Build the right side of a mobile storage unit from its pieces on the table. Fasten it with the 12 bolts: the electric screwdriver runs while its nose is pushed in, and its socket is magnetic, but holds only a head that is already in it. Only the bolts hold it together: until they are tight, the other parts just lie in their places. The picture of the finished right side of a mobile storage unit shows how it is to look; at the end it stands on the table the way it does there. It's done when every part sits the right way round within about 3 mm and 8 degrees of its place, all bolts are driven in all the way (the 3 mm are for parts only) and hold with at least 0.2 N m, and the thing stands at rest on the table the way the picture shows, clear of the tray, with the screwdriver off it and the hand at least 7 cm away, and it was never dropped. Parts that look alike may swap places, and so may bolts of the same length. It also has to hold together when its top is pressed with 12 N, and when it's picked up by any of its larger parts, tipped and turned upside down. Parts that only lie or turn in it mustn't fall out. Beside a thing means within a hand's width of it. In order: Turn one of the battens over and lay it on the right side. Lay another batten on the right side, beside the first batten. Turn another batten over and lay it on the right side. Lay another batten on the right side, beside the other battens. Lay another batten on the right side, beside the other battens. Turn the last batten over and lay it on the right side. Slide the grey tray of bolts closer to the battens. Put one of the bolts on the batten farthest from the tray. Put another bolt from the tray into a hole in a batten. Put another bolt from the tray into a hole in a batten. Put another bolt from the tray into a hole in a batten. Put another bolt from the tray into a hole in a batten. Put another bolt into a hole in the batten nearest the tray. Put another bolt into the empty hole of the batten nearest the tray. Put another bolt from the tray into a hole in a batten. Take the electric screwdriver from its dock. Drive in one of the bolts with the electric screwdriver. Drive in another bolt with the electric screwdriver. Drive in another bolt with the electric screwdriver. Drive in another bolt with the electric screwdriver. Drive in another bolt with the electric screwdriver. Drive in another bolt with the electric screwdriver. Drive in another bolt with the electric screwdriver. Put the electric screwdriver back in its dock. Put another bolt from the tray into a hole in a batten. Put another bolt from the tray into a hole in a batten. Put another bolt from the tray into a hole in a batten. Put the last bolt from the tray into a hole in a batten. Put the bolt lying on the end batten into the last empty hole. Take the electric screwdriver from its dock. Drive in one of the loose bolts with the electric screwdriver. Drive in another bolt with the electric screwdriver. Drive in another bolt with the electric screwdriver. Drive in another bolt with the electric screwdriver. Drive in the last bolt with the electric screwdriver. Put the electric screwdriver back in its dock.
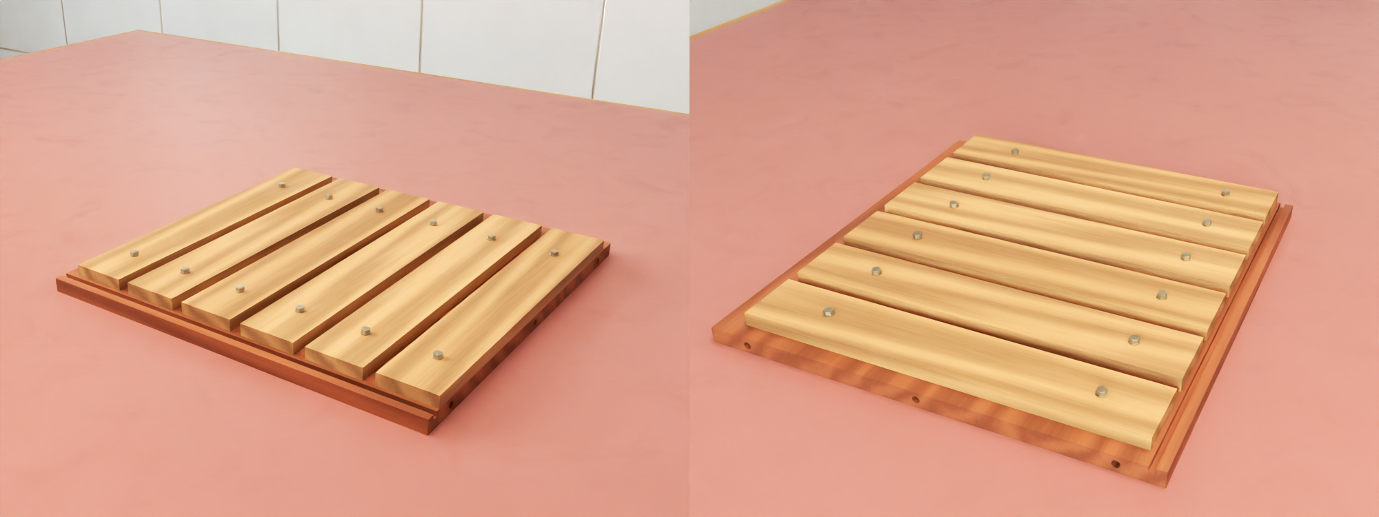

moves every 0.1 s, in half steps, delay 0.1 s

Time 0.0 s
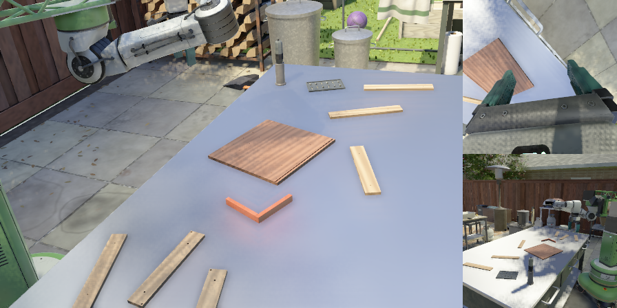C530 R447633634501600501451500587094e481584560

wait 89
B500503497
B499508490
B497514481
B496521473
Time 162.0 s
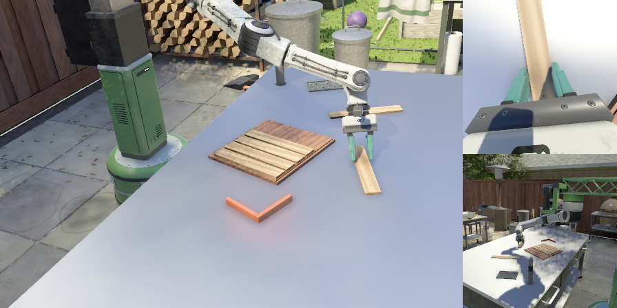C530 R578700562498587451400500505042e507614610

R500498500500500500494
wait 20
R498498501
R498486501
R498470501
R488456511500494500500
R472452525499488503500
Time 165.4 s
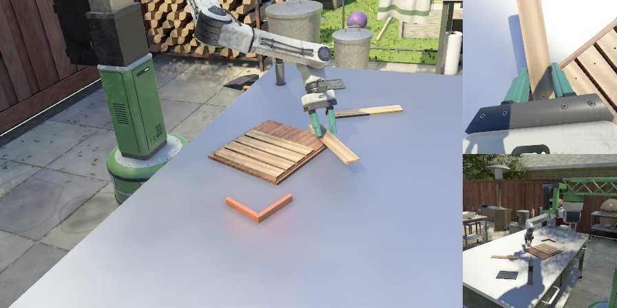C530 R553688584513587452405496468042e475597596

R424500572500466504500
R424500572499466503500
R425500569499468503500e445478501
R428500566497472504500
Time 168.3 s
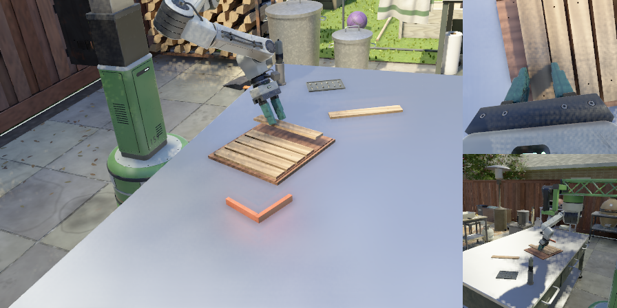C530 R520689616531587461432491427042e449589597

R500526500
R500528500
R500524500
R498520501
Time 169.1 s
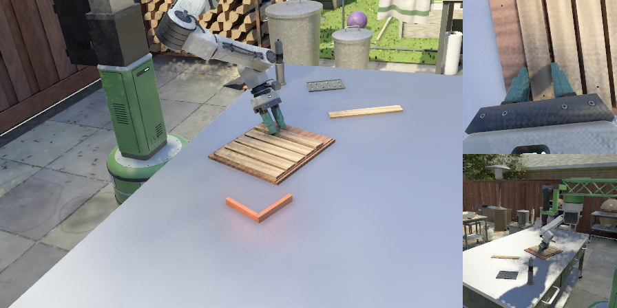C530 R520697616531587461433491427042e449597597

hold
hold
R500500500
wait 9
R500500500500500500514
R500500500500500500509
hold
hold
hold
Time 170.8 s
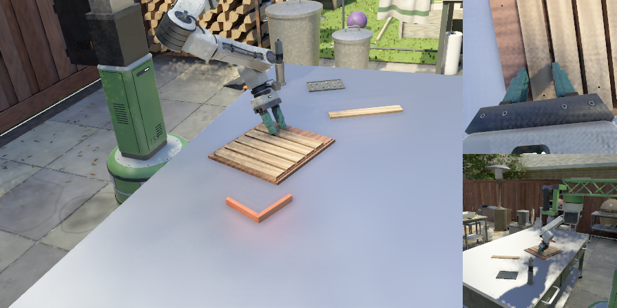C530 R520697616531587461433491427050e449598597

hold
R500498500
R500490500e504488498
R501486502
R501490502
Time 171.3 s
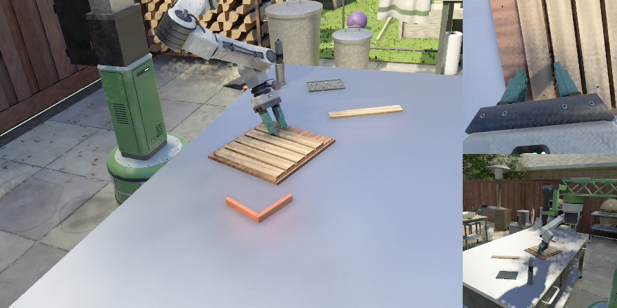C530 R520696616531587461433491427051e449597597

hold
hold
hold
hold
hold
hold
R500498500
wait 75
R500494500
R500482500
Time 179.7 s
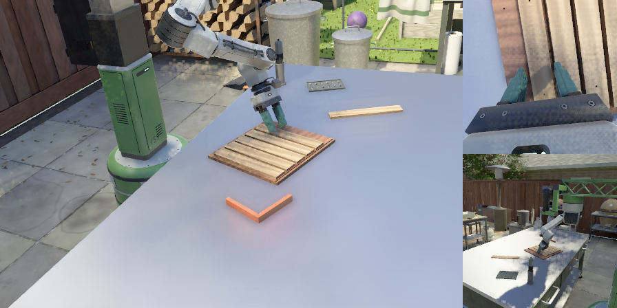C530 R520695616531587461433491427051e449596597

R509472504499496498500
R531468516496488493500
R557470529494476488512e527494495
R581478544493466481500
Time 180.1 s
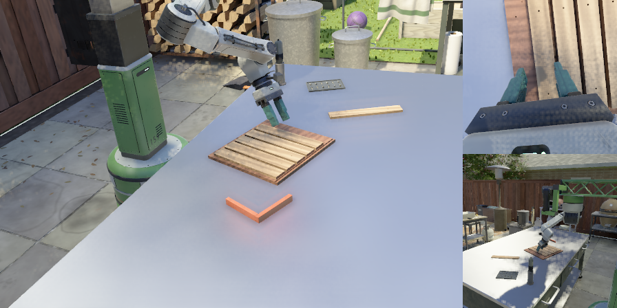C530 R524690618536585461437492423051e450593597

R598486556493458477500e547524496
R603494562494456476500e529554499
R603492562494456476500e501578506
R602494560495456473500e485594514
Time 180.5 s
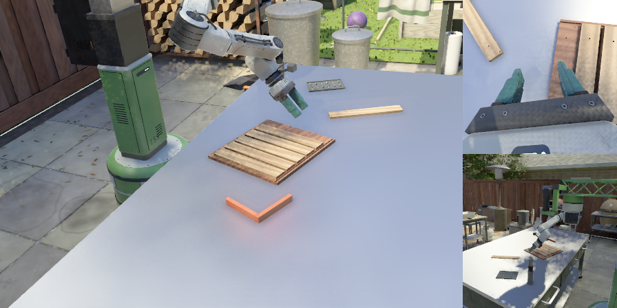C530 R544687629559576471461496408063e458598596

R600498559497456472500e480602522
R593504556501458475500e488598524
R581510549503464479500e500580522
R562520538503472483500e506566521
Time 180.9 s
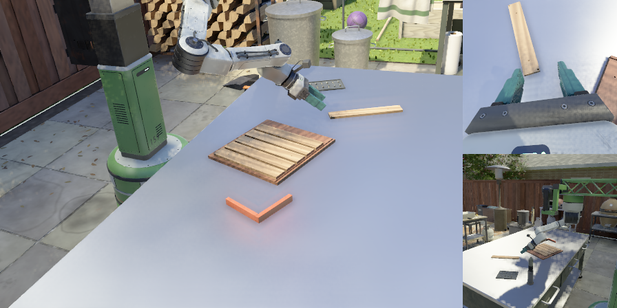C530 R564688641577564491490499401063e456618600

R541526524501482488500
R519526511501492493500e496540518
R506522504
hold
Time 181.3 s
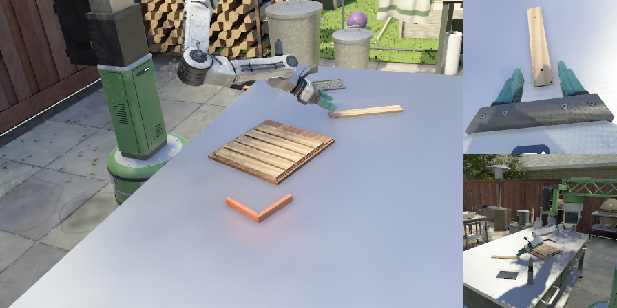C530 R572693646581558500501500400063e458629604

hold
hold
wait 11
R500502500e496506502
R499514498e493518508
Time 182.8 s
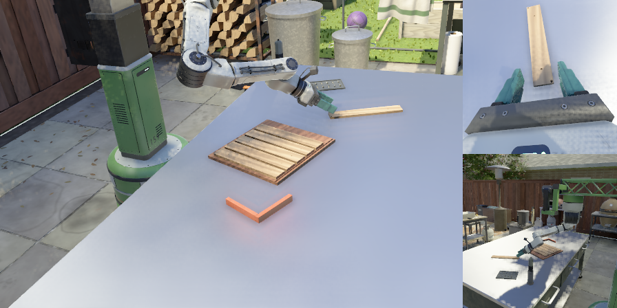C530 R572694646582558500501500400063e457631604

R499528498e489528514
R500532500e490530516
R501526502500498500500e492526515
R500514500
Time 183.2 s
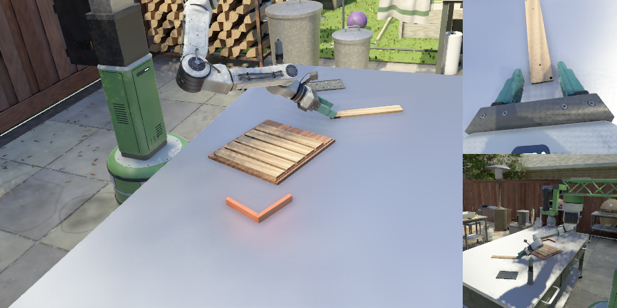C530 R572699646582558501501500400063e455635607

hold
hold
R500500500500500500475
hold
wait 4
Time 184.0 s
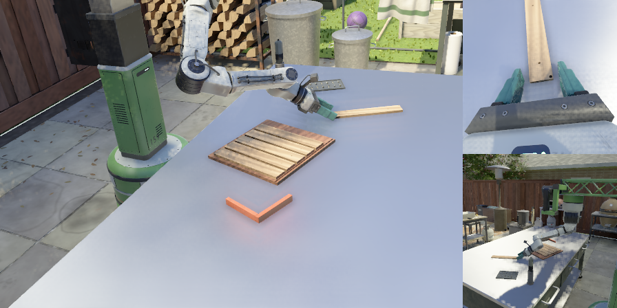C530 R572700646582558501501500400063e455637608

hold
hold
hold
hold
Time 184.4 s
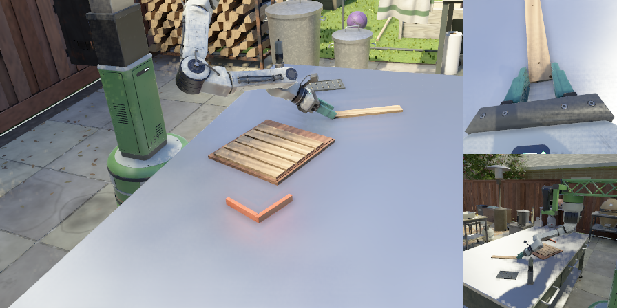C530 R572700646581558501501500400042e455637608

hold
R500498500500500500493
R500498500500500500504
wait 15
R500488500e496500502
R500472500499500503500
R498448501501502511500
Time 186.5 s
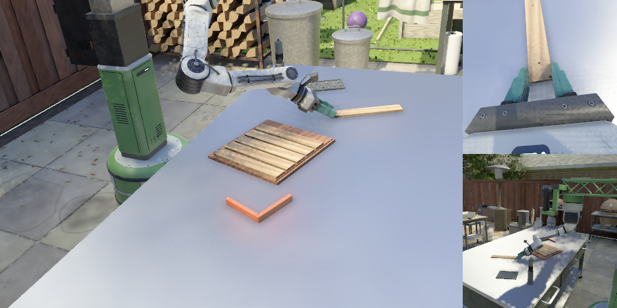C530 R572699645581558501501500400042e455637608

R495426503500502518500
R486410507499502530500
R474406511499504538500
R462404517502506544500e568372466
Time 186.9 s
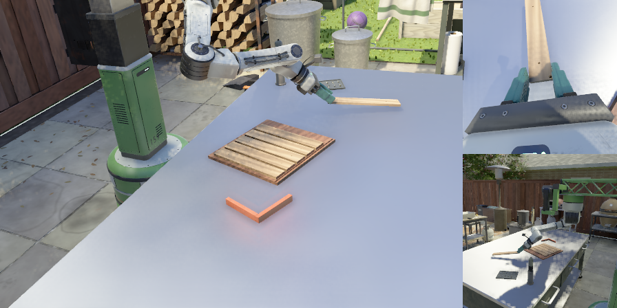C530 R570683646570571499499500400042e461624601

R450404521503508546500
R440408524502510548500
R432414525502512548500
R425422529504514547500
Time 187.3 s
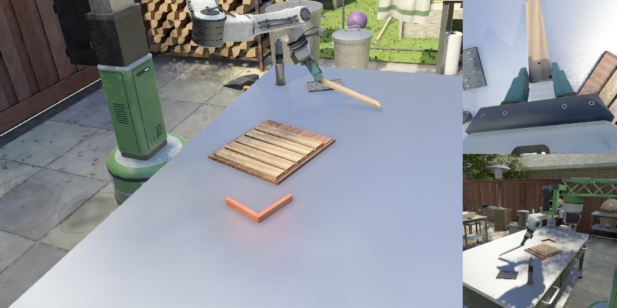C530 R559664651543590497493500400042e473598596

R419426530507514548500
R412432534509516549500
R405436537510518551500
R399444540511518553500
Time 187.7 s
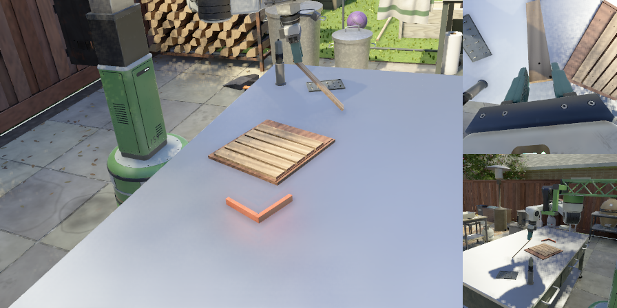C530 R541649657510599499482501402042e479582597

R395450540512520554500
R396462537516520557500
R397472536518520558500
R408486535522518556500
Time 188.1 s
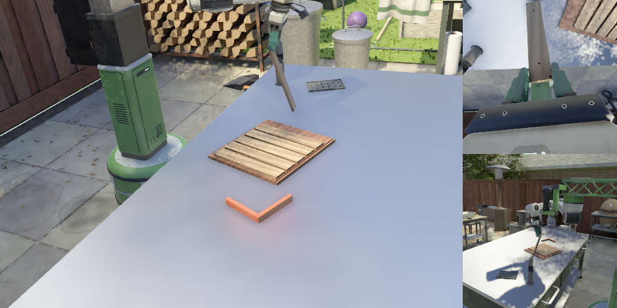C530 R520639665472595509469500405042e481575599

R420496532522516552500
R437502525519514546500
R451504518516512541500
R466502513514508533500
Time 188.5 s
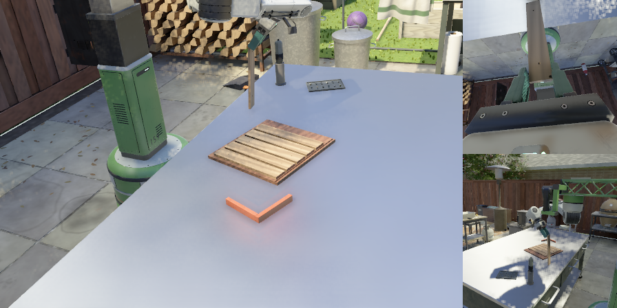C530 R505638671442577527459500409042e480582598

R479502506513506525500
R501502497508504516500
R524502486505504509500
R554504473502502504500
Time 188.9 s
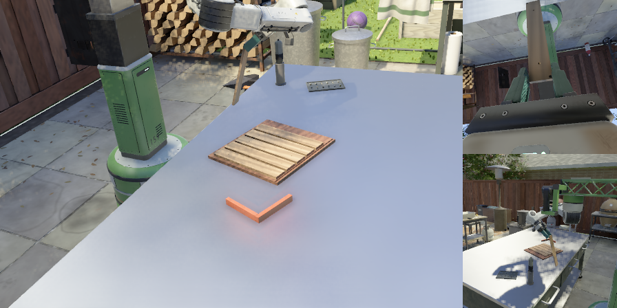C530 R502639672432565535455500411042e480588597

R574510460
R587518456
R591524454e560488517
R595528452e567468522
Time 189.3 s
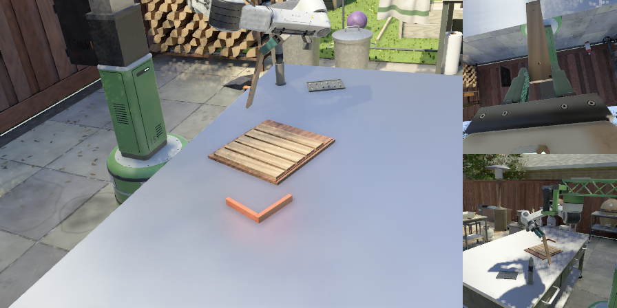C530 R518642664432563536454501411042e487590599

R596532451497500495500
R596536451495500489500
R595536452492498484500
R595548452486498473500
